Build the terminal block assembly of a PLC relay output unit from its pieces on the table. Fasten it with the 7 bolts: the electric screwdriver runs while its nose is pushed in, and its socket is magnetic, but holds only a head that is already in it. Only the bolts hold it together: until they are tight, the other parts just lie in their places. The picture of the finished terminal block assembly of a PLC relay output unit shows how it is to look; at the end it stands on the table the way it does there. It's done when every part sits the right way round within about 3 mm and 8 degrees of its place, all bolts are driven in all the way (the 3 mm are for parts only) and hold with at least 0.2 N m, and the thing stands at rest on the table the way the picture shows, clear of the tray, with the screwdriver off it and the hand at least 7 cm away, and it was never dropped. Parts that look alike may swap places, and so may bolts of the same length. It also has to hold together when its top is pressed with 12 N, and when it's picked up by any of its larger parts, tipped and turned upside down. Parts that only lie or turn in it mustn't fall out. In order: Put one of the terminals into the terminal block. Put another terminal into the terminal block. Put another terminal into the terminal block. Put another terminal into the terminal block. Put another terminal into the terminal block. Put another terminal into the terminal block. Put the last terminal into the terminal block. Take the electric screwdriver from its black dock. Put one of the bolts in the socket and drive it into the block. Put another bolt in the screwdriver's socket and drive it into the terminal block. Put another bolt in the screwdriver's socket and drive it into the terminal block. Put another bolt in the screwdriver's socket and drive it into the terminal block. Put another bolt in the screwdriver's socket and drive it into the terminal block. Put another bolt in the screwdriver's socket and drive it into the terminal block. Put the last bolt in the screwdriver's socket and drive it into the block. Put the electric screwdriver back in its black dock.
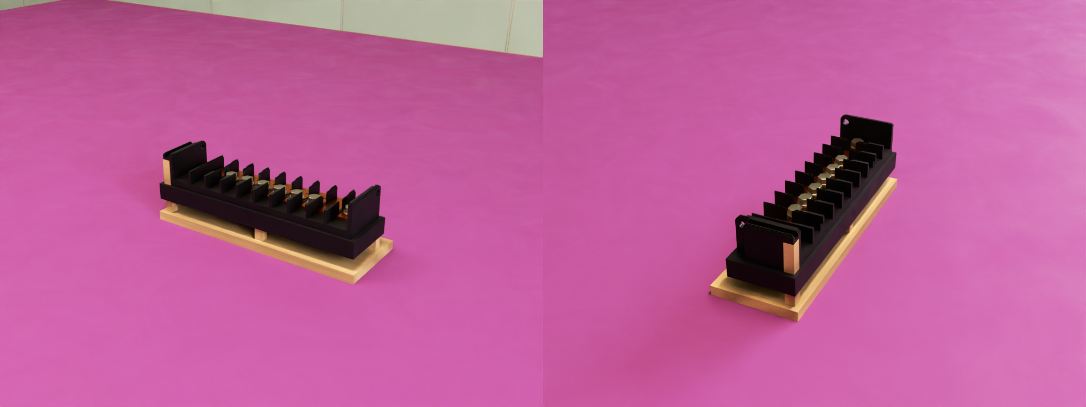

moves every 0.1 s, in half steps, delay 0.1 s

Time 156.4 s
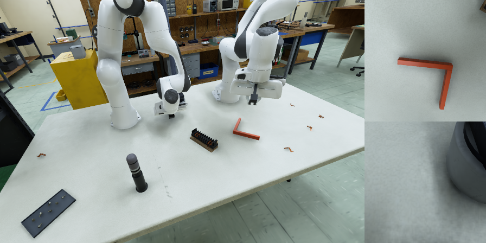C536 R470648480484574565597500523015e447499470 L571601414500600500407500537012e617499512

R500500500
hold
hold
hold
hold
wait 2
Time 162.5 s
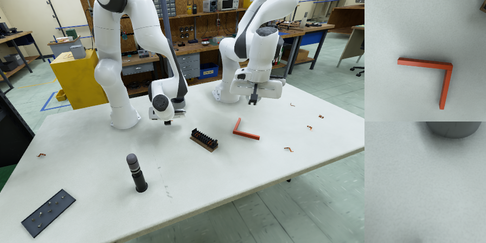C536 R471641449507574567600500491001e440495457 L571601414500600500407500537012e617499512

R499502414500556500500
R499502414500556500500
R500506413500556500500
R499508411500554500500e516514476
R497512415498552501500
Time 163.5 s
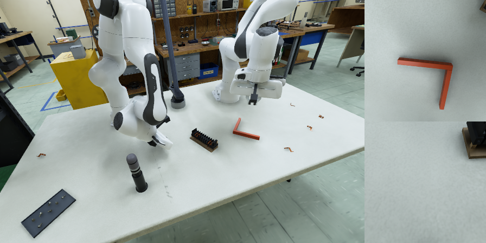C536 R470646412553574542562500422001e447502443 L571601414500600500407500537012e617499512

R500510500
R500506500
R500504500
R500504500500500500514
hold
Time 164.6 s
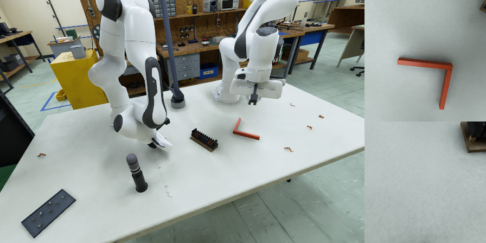C536 R469646411552575541562500422015e446501443 L571601414500600500407500537012e617499512

R495486496483500522500
R503492501474500535500
R506496506468498543495e492484559
R512498509464498548500
R511498510462498549500
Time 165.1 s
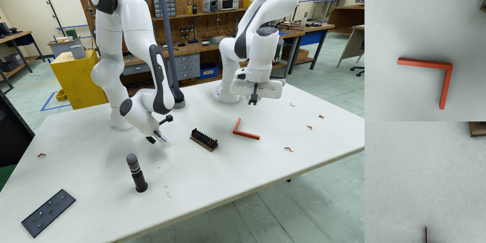C536 R469644411529592525562501422017e442496455 L571601414500600500407500537012e617499512

R512498509463498546500
R511498507465498545500e533522592
R512498509465498545500
R512496509463496546500e541560658
R510494505466496540500
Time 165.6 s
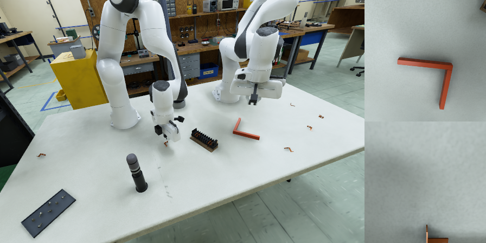C536 R471643414482598491561504421013e451504482 L571601414500600500407500537012e617499512

R509492504474496530500
R504496502482500520500
R504498502487498513500
R502498499493498507500
hold
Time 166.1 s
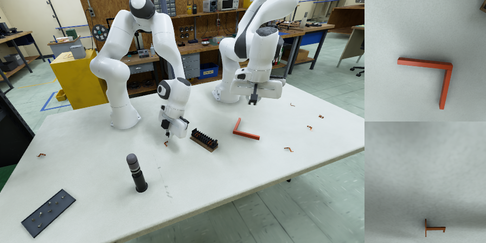C536 R473642414465590476562503422013e453515501 L571601414500600500407500537012e617499512

R500500500
hold
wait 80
R499504498
R495514496
R489522493
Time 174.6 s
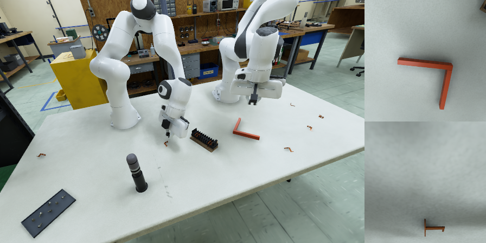C536 R473643414465590475562503422013e454516500 L571601414500600500407500537012e617499512

R489524493502500499500
R491520494502498499500
R493516497
R496512498
R497508499
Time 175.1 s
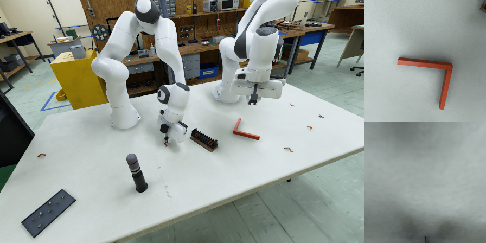C536 R470648412465591476563503422013e458518497 L571601414500600500407500537012e617499512

R499504498
hold
R499500498
R500500500500500500487
hold
hold
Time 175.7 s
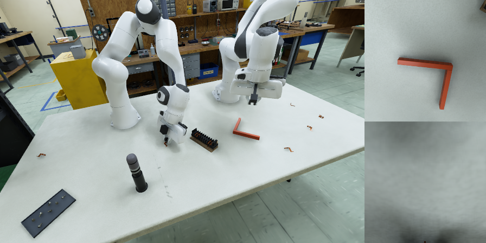C536 R470649412466591476563503422009e458518496 L571601414500600500407500537012e617499512

hold
hold
hold
hold
hold
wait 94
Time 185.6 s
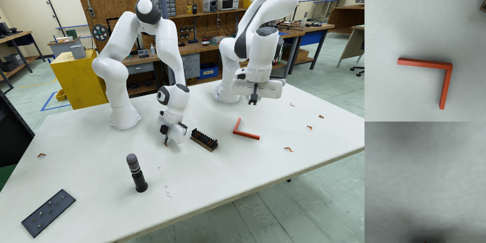C536 R470649412466591476563503422001e458518496 L571601414500600500407500537012e617499512

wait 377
R500494500 L499500498
R498472501 L491498494500496504500
R501448497503498501500 L484494486500492507500
R505436492511490503500 L478490480498490508500
R507436484521480504500e460454480 L473488479499488510500e496498486
R508438474534470505500 L468484475498486513500
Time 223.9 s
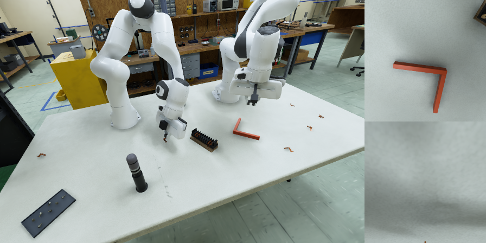C536 R471636411467592481569510428001e449509496 L567599411494600499405494530012e617499509

R511440468542462507500 L466482472498484515500
R512442462545460505500 L465484470499484514500
R514446461545458500500 L462484469499484514500
R514450461543458494500 L462484469499484514500
R514454466543456490500 L463482471501484516500e495502477
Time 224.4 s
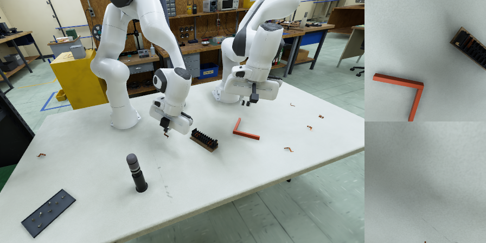C536 R474622402467594504587532463001e441496475 L558595403482598497403483517012e617501503

R514456466543458485500 L463484471502484515500
R514458466542458484500 L463484471501484513500
R514460466540458480500 L465484470501484513500
R513464468538458474500 L463484471502484515500
R512466467536460471500 L465484470502482515500
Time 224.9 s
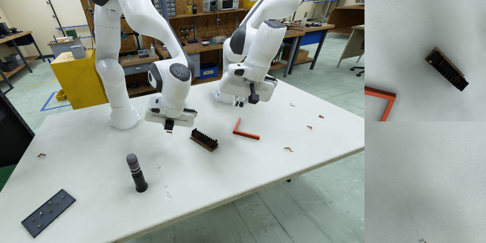C536 R477611393475593528597522514001e434492457 L548590395470595496405470501012e616502496

R513468468535460469500 L463482471502484515500
R513470468534460467500 L465480470504484514500
R513470468532462464500 L463482471504484514500
R513472468528464462500 L463482471504484514500
R512472469526464458500e520516471 L463482471504484514500
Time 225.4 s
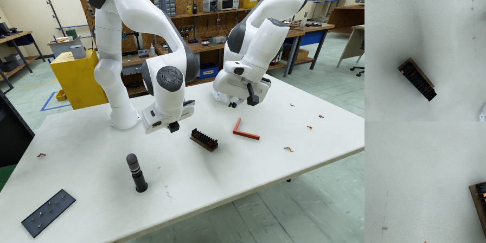C536 R481603385489586549585482550001e438495448 L539586388458591493411458485012e615504489

R513474471525464456500 L465482470504484514500
R512476469523464453500 L464482468506486513500
R512476469520466452500 L465484470507486515500
R510476470517468452500 L465484470507484515500
R513478471515468451500 L465482470507484515500
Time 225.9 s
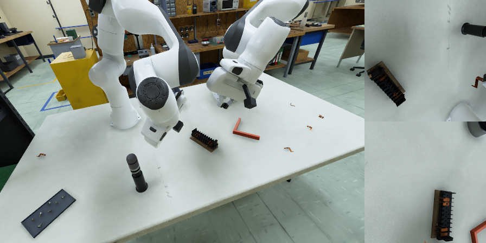C536 R484596377504576565547441566001e442500439 L529581380448585492420448470012e613507482

R512478469512468448500 L462480469506484513500e482506474
R513480471511470446500 L464482468507484512500
R511480472511472446500 L462482469507486512500
R509482473509472445500e506524461 L465484470508486514500
R509482473506474445500 L465482470508486514500
